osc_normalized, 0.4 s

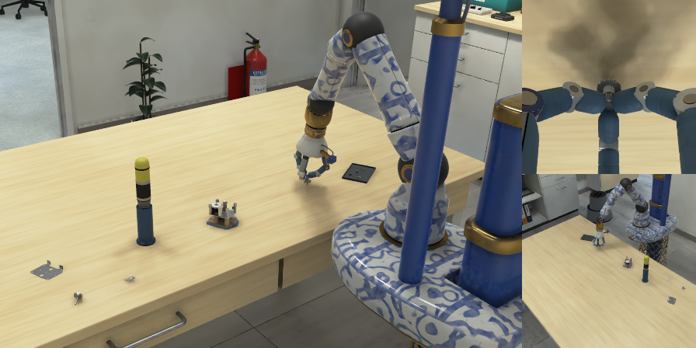R 517 -65 31, 17 -1 -98, 55 83 8, 8, tips 0 -12 133, 10 6 133, -11 6 133. Base. Camera -785 1140 884, 71 -56 -43, -61 -79 3

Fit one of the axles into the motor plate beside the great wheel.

[0.001, 0.003, 0.197, 0.000, 0.000, 0.000, 1.00, 0.000, 0.000, 0.000, 0.000, 0.000, 0.000, 0.000, 0.000, 0.000, 0.000, 0.000, 0.000]
